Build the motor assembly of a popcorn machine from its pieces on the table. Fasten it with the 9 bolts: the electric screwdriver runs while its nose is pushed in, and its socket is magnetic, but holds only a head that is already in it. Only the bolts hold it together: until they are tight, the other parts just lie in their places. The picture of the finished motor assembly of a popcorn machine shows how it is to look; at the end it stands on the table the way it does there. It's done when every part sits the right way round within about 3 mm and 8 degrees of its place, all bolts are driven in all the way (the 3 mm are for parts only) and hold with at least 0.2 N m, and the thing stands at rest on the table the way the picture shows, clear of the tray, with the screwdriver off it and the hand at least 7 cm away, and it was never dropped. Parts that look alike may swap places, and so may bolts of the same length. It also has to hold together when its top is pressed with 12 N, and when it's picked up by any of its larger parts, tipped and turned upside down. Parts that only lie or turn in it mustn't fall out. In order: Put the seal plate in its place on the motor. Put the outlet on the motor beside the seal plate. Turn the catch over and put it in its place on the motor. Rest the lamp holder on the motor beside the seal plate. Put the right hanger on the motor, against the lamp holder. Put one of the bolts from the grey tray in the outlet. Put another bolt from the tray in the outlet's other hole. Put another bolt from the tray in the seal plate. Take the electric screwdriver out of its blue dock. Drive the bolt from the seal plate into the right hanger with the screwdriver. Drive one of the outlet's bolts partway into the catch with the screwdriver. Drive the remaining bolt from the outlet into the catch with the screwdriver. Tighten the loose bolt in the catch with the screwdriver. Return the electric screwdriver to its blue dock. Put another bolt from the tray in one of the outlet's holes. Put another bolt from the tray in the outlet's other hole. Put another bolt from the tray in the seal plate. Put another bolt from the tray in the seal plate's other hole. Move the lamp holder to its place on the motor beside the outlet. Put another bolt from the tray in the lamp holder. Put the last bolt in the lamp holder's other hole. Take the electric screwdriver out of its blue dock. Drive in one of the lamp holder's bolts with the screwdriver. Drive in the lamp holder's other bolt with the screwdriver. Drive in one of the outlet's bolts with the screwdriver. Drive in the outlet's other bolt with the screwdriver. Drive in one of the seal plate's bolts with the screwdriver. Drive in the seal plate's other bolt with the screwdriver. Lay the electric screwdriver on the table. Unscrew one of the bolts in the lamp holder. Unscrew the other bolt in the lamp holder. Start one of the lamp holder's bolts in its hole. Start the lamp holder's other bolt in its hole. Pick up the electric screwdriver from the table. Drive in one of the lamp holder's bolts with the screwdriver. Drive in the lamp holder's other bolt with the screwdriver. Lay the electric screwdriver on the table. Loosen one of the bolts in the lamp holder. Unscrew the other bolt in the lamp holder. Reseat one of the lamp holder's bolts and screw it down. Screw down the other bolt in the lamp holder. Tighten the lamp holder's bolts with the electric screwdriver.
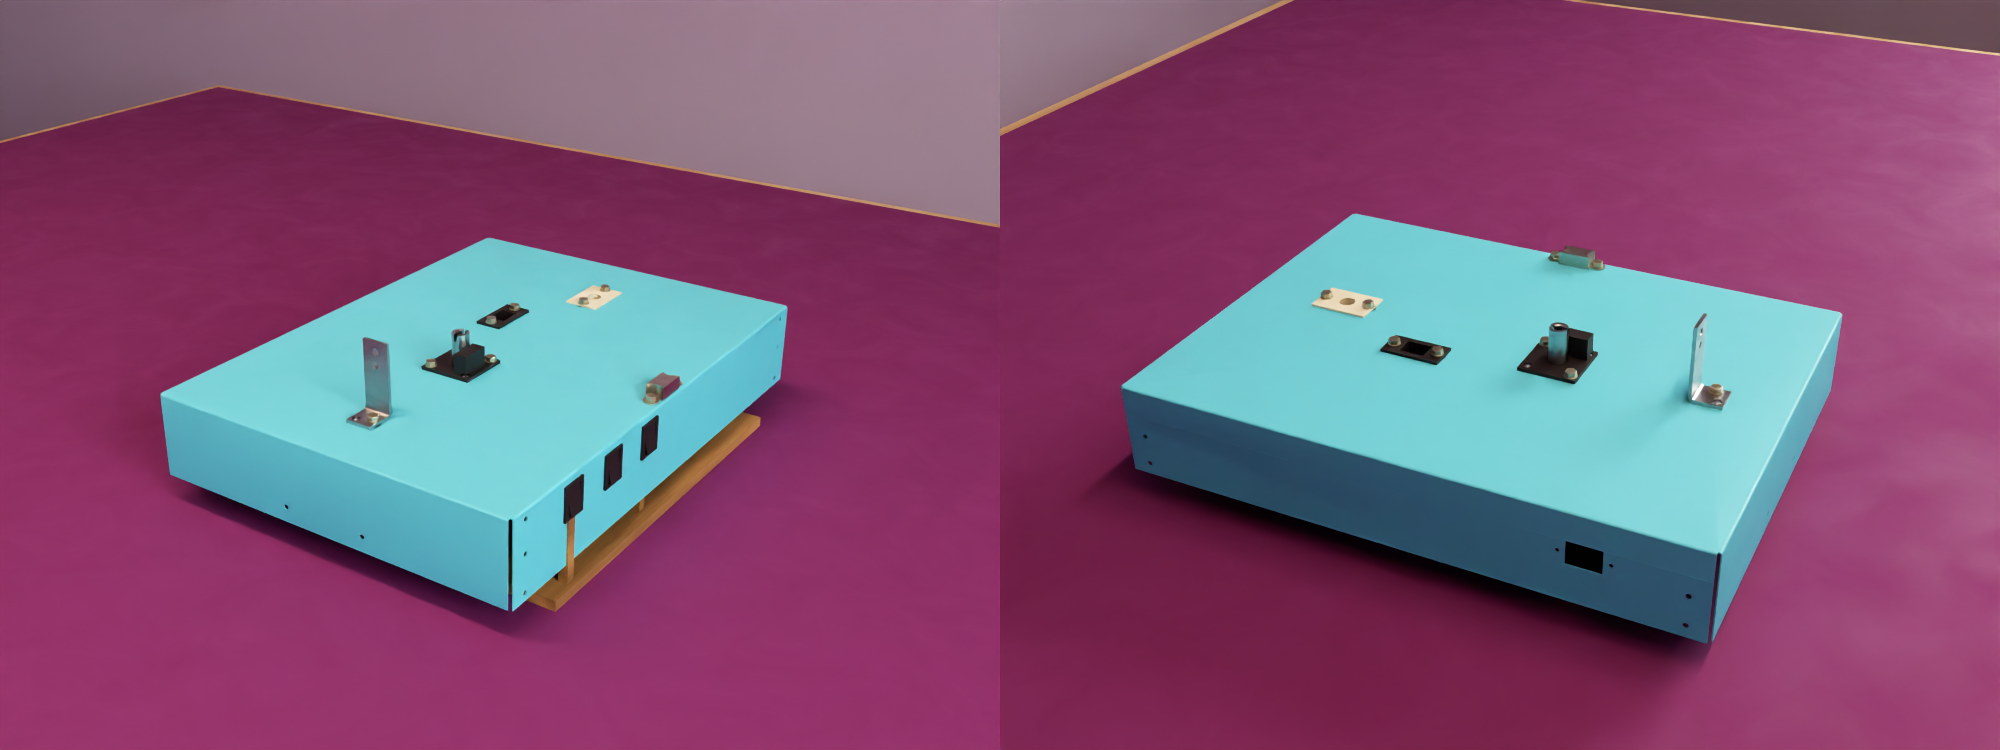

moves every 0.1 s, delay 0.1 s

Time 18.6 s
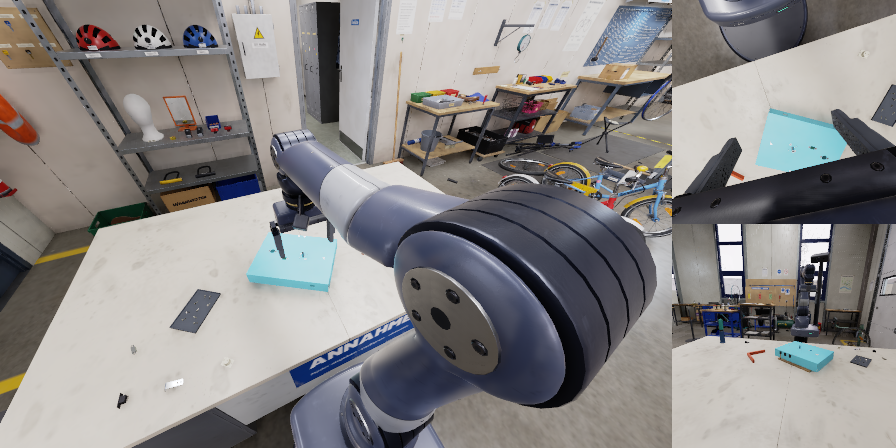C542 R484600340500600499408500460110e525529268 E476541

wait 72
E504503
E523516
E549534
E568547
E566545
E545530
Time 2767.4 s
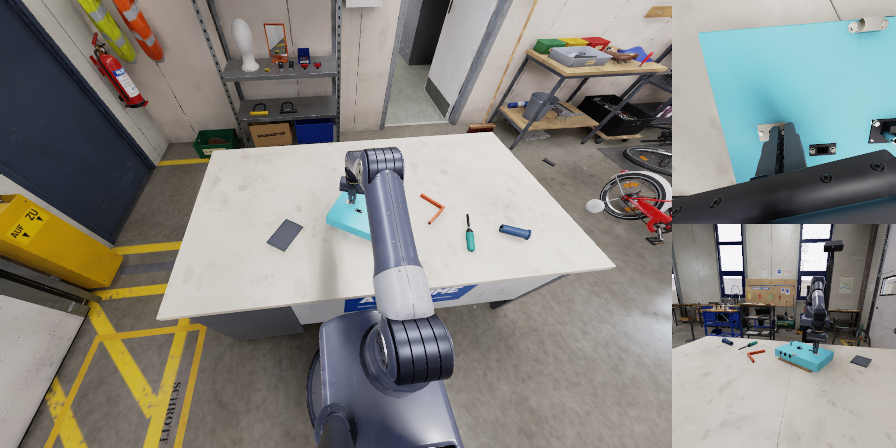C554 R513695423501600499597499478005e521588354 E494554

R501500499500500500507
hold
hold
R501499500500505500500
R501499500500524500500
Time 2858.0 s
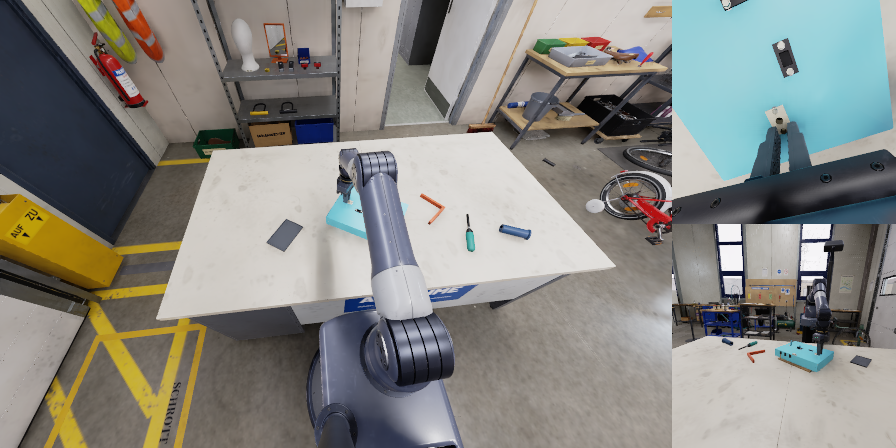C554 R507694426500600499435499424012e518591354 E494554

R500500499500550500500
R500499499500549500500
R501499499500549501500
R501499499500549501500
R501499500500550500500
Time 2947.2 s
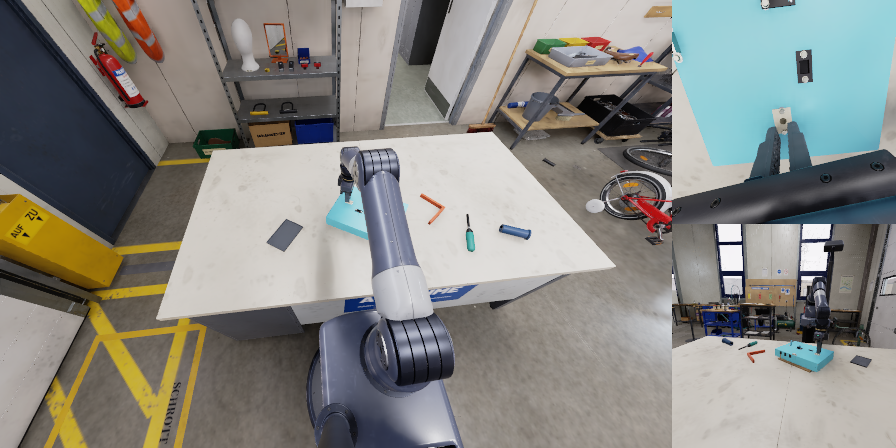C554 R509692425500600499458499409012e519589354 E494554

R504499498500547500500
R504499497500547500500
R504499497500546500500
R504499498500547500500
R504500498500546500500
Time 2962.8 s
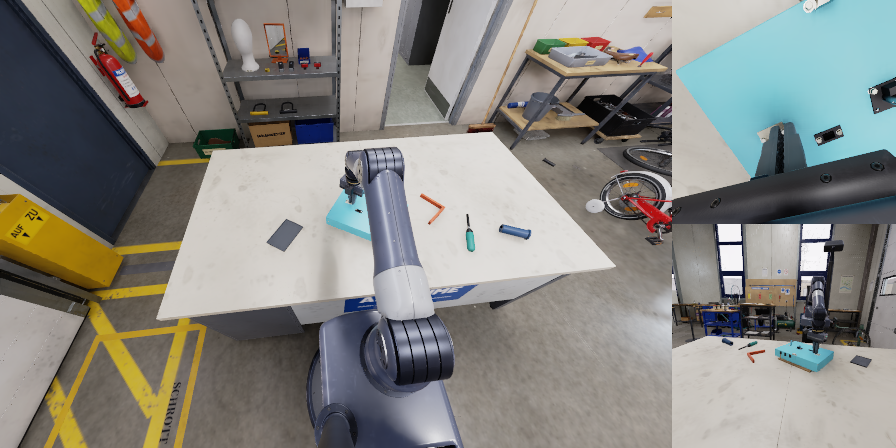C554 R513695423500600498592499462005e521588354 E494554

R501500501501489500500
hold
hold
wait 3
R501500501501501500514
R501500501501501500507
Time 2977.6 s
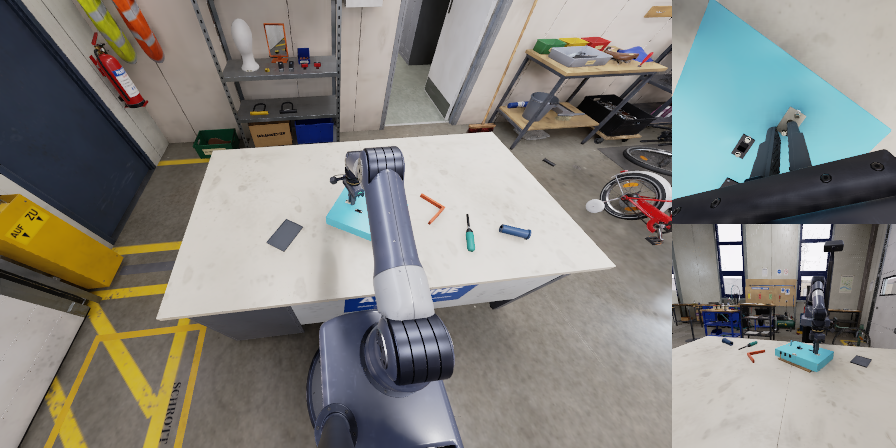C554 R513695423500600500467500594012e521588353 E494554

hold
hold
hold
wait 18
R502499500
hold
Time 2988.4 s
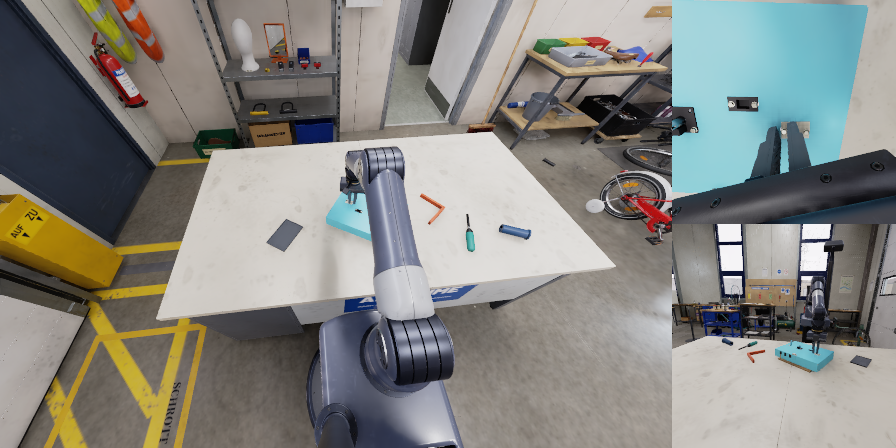C554 R513695423500600500405500531011e521588354 E494554

R500499499500550501500
R500499499500550500500
R500499499500546500500
R500499499500530500500
R501499499500511500500
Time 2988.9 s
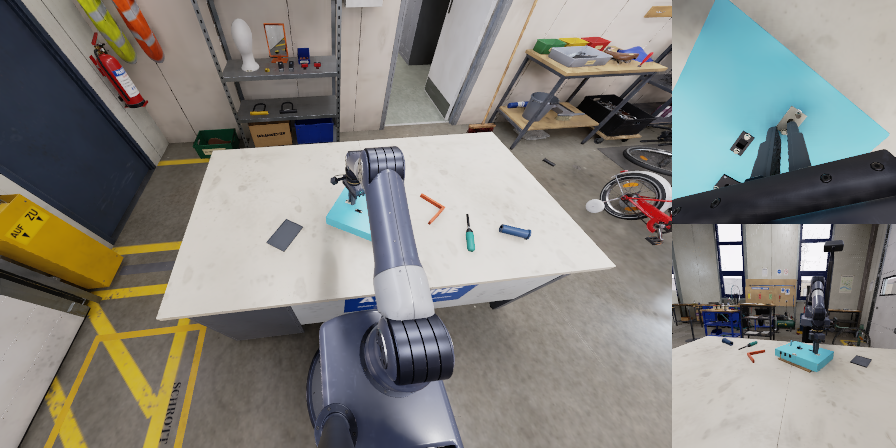C554 R513695423499600500465500594011e521587353 E494554

hold
hold
hold
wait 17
R500499499501500500489
hold
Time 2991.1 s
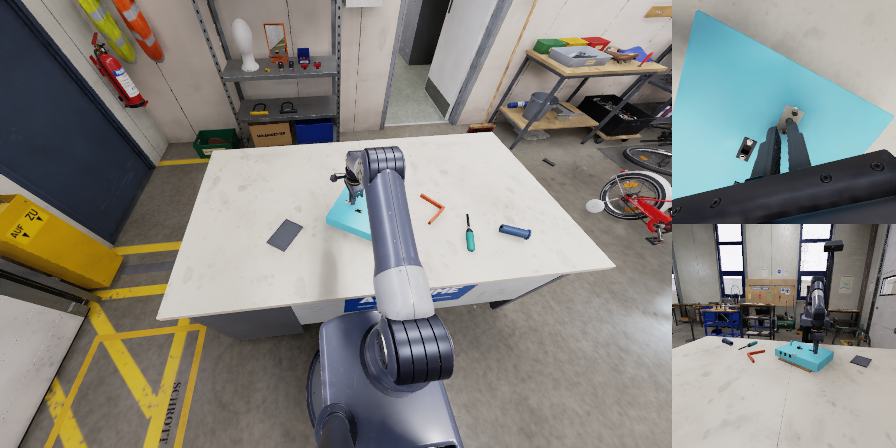C554 R513695423499600500469500595011e521587353 E494554

R500499499500500500500
hold
hold
hold
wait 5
R500499499500495500500
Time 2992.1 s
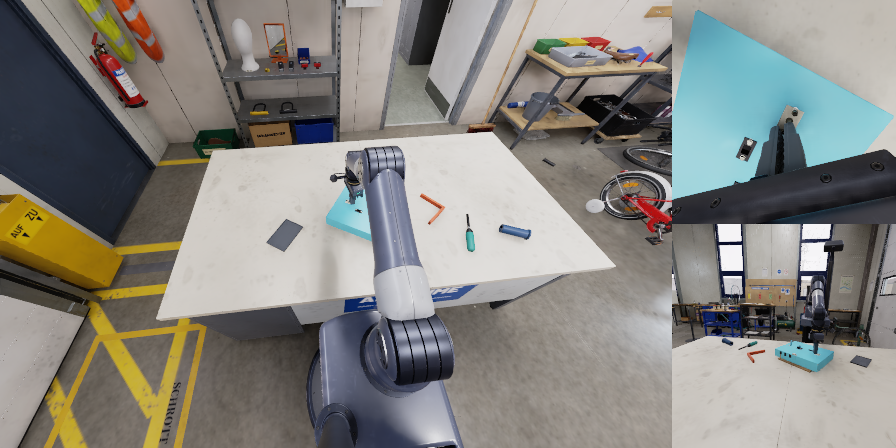C554 R513694423500600500469500595005e521587353 E494554

R501499499500477500500
R501499499500459500500
R501499499500452500500
R500499499500450500500
R500500499500450500500
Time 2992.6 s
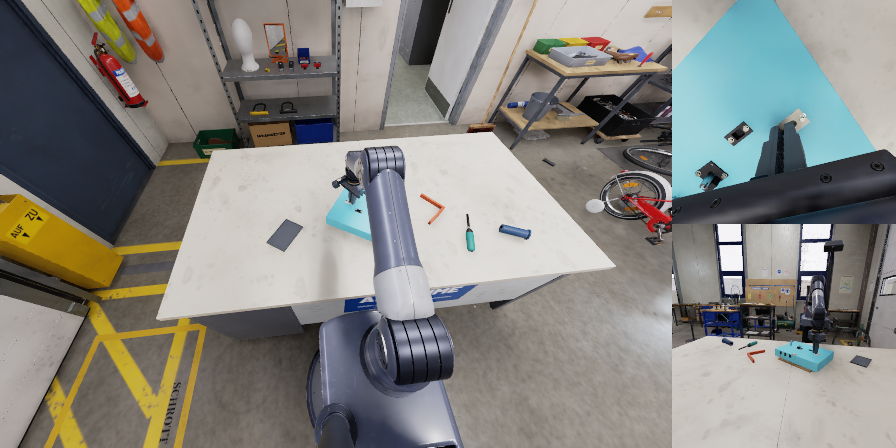C554 R513694423499600500426500567005e521587353 E494554

R500500499500451500500
R500500499500451500500
R500500499500451500500
R500500499500450500500
R500501499500450500500
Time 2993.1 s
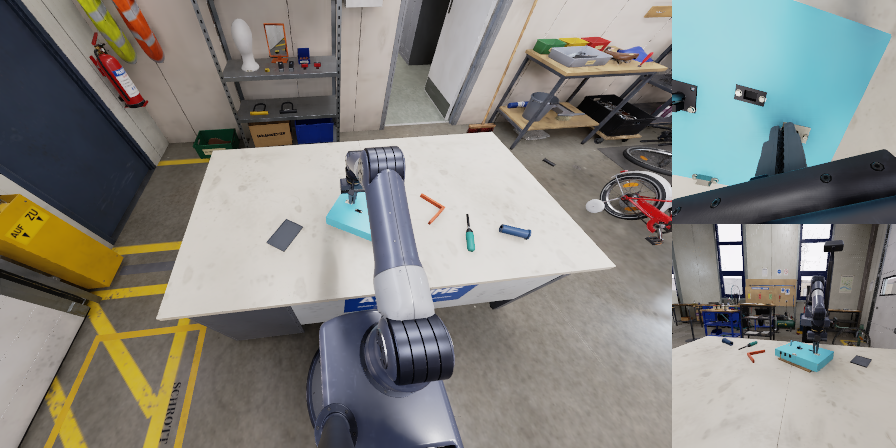C554 R513694423499600500405499469005e521587353 E494554

R501500499500450500500
R501500499500451500500
R501500499500450500500
R501500499500450500500
R501500499500450500500
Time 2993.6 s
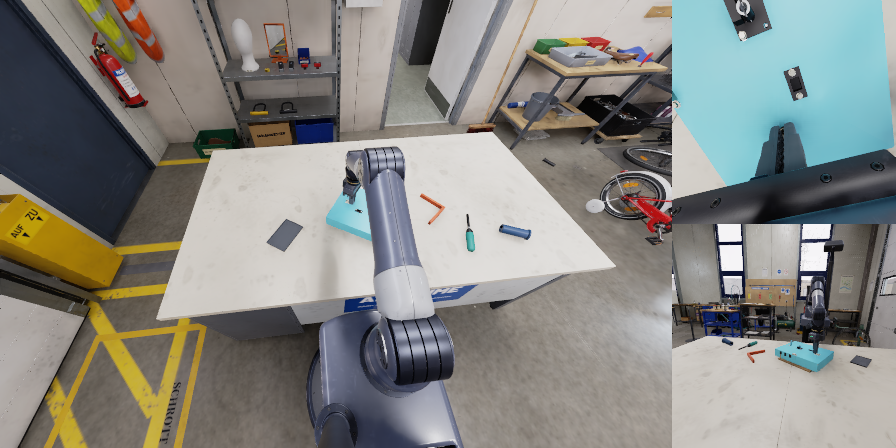C554 R513694423499600499470499405005e521588354 E494554

R501500499500451500500
R501500499500451499500
R501500499501450499500
R501500499500450500500
R501500499500451500500
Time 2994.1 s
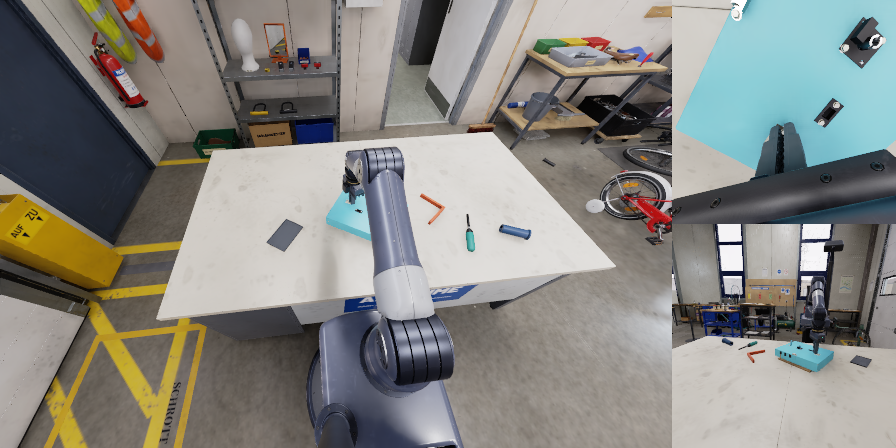C554 R513694423500600499553499415005e521588354 E494554

R501500499500451500500
R501500499500455500500
R501500499500474500500
R501500499500492500500
hold
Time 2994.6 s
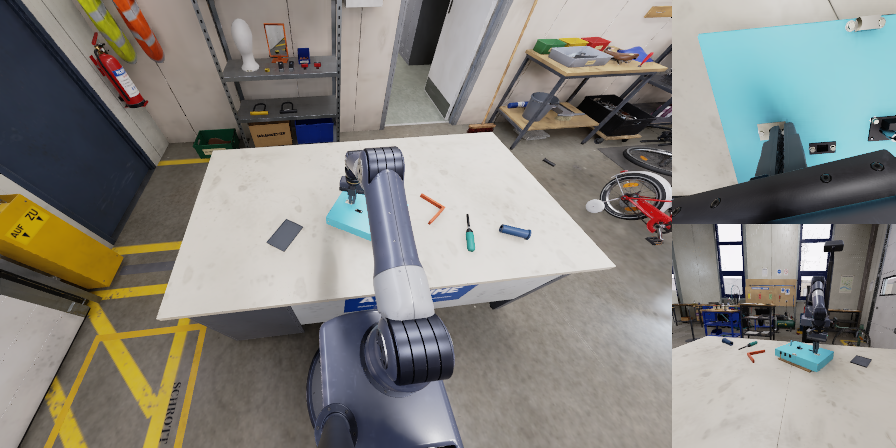C554 R513694423501600499598499479005e521588354 E494554

hold
hold
hold
hold
hold
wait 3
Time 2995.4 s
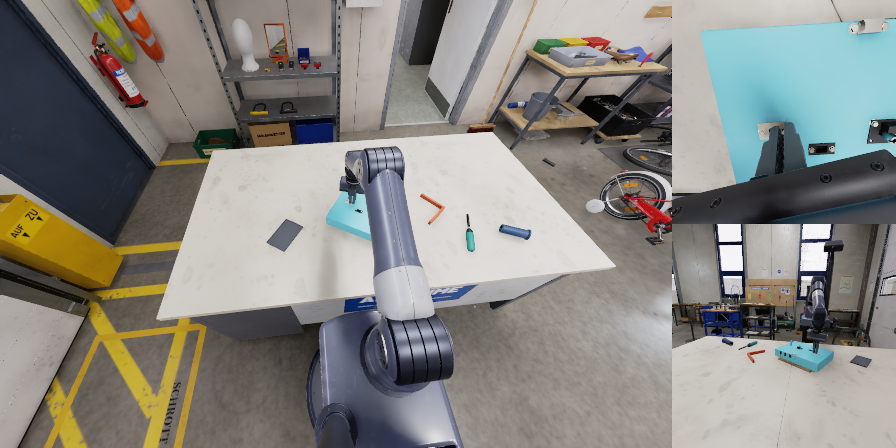C554 R513694423501600499598499479005e521588354 E494554

hold
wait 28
R501500499500501500514
R501500499500501500508
hold
R501499500
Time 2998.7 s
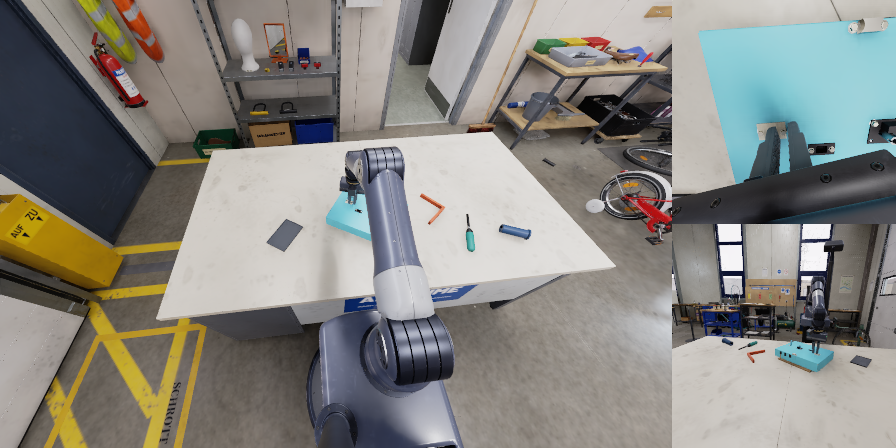C554 R513695423501600499598499479013e521588354 E494554

hold
hold
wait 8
R500500499
R500501498
R500502499
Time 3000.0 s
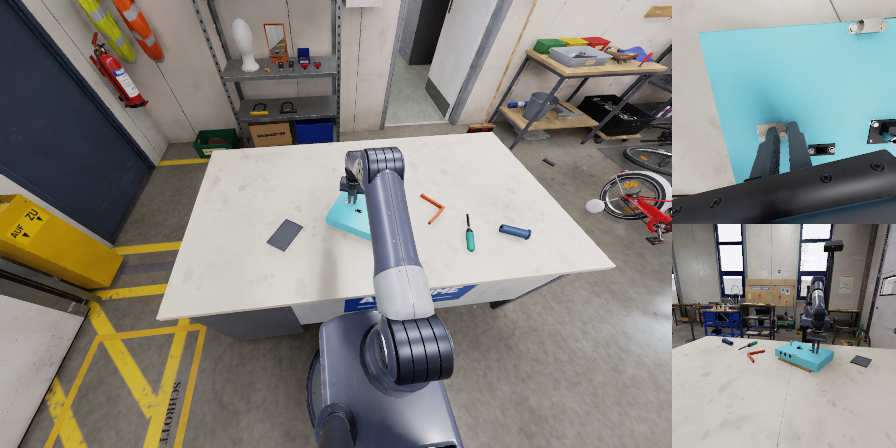C554 R513695423501600499598499479013e521588354 E494554

R501502499
R501503499
hold
hold
hold
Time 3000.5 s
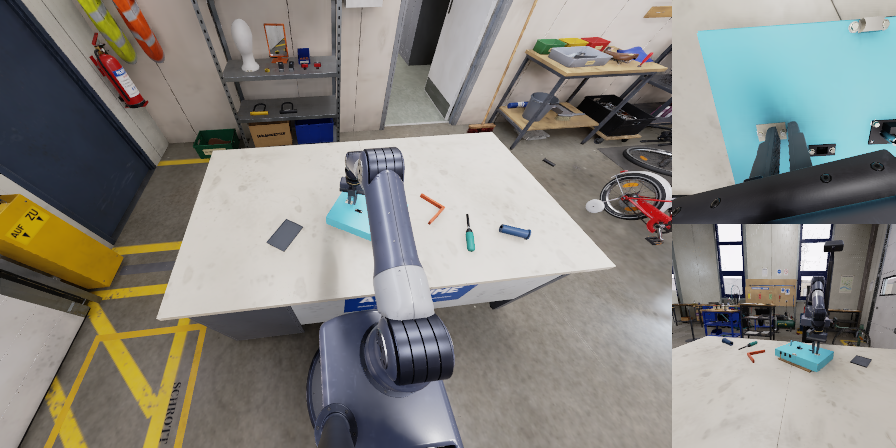C554 R513695423500600499598499479013e521588354 E494554

hold
hold
hold
hold
hold
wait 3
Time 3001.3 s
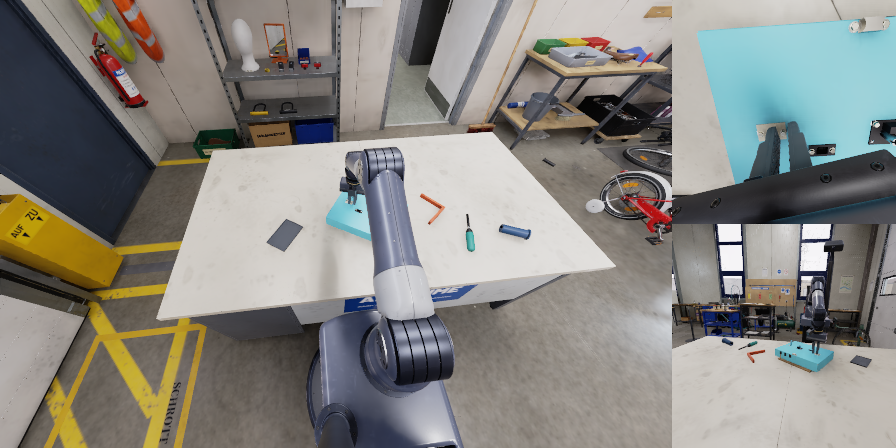C554 R513695423500600499598499479013e521588354 E494554

hold
hold
hold
hold
hold
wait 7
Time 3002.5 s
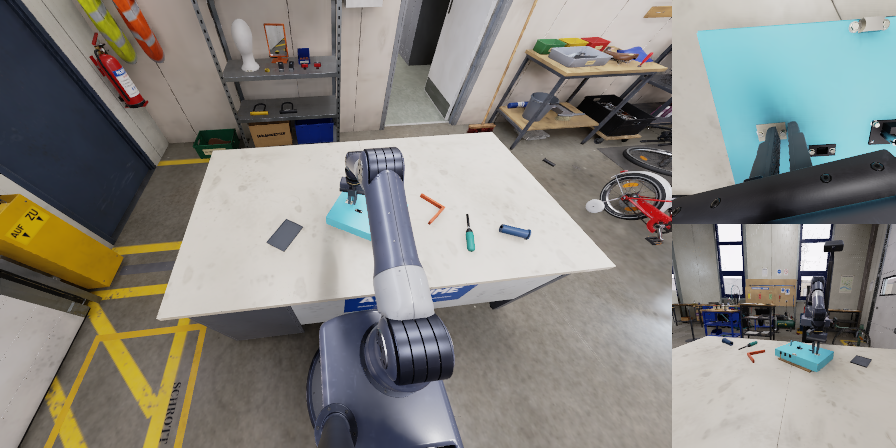C554 R513695423500600499598499479013e521588354 E494554

hold
hold
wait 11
R500503499
R500504499
R500506499500500499500
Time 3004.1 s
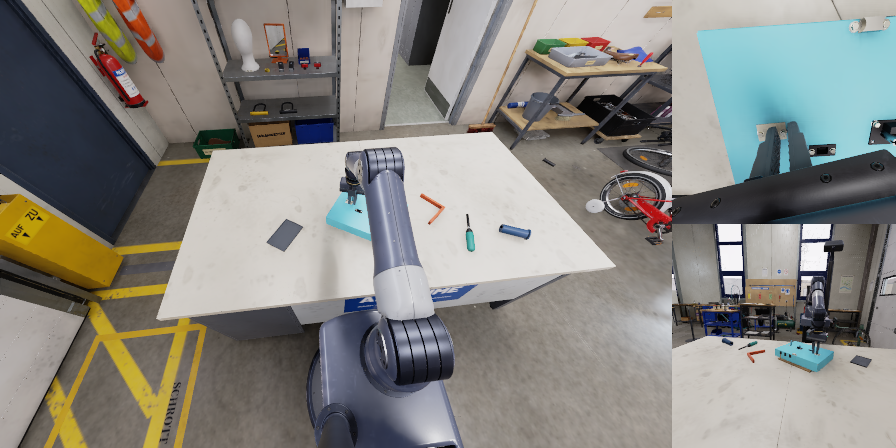C554 R513695423500600499598499479012e521588354 E494554

R500508500499500498500
R500509500
R500509499
R501509499499500500500
R501509499497500501500
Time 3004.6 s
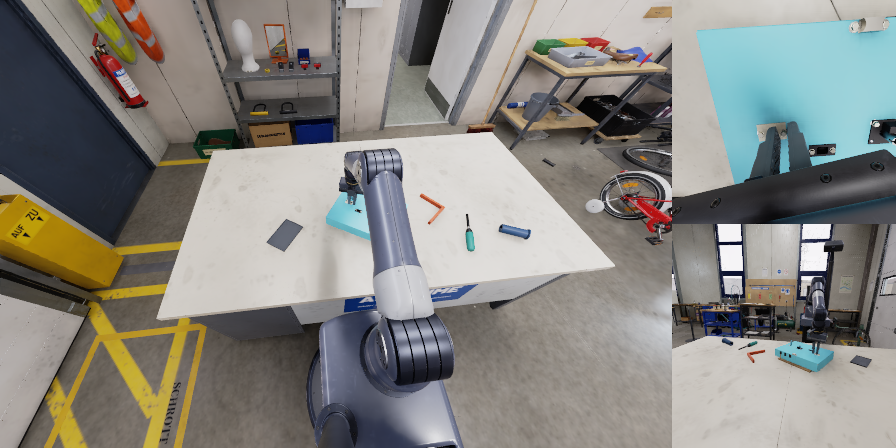C554 R513695423502600498598498479012e520589355 E494554

hold
R500509499499500502500
R500509499501500502500
R500509499503500500500
R500509499504500498500
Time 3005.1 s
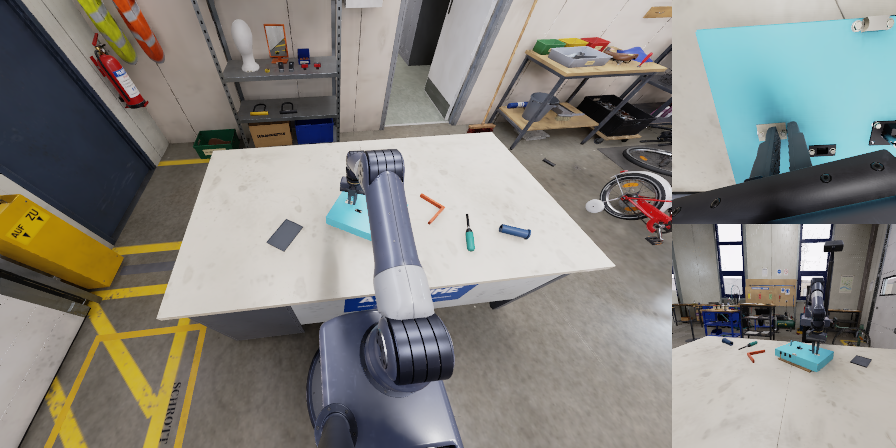C554 R513695423499600498598501479012e521590355 E494554

R500509500504500497500
R500509500502500497500
R500509500499500497500
R500509500497500498500
R500509500497500500500
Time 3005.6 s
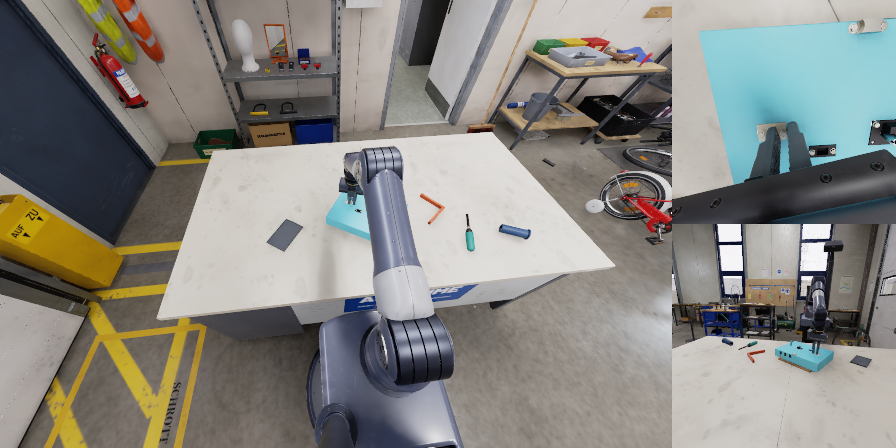C554 R513695424503600500598497479012e520588354 E494554

hold
R500509499499500501500
R501509500500500501500
R501510500501500501500
hold
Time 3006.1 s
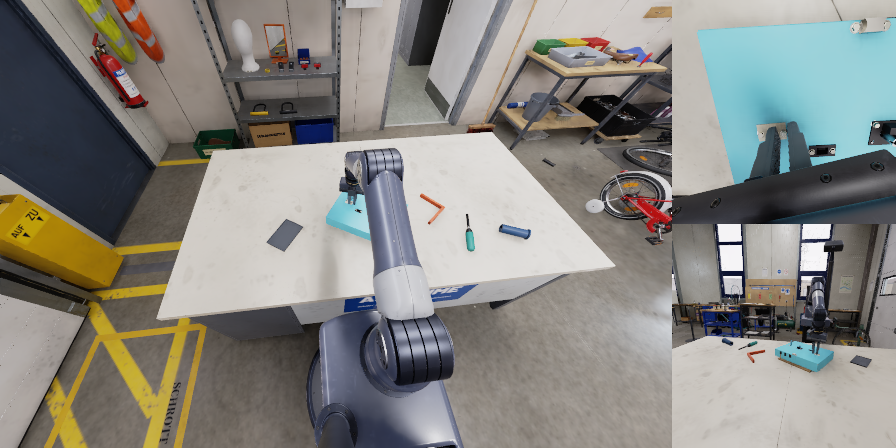C554 R513695423501600499598499479012e521589354 E494554

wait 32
R500508500
R500506500
R500504500
R500502500
hold
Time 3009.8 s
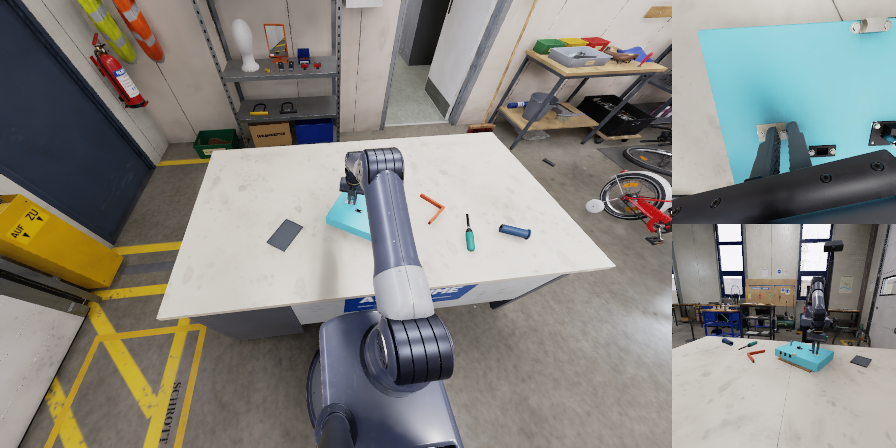C554 R513695423500600499598499480012e521588354 E494554

hold
hold
hold
hold
hold
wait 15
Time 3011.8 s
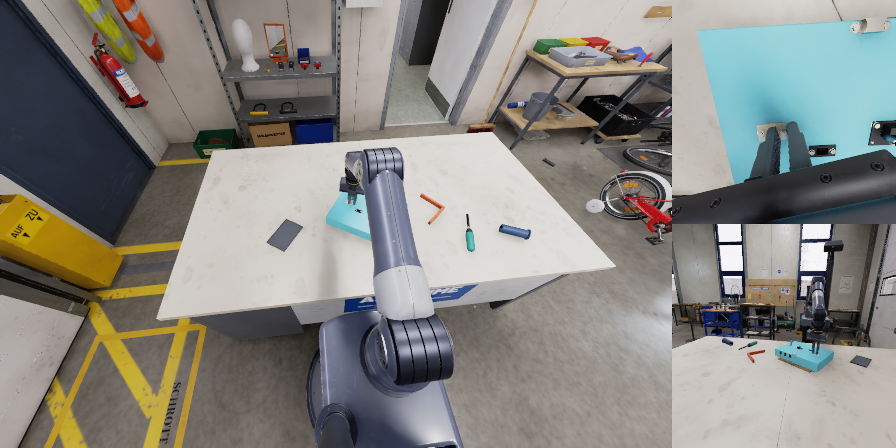C554 R513695423501600499598499479012e521588354 E494554

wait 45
R500502499
R500503499
R501505499
R501508499499500499500
R501510499
R501511499499500498500
hold
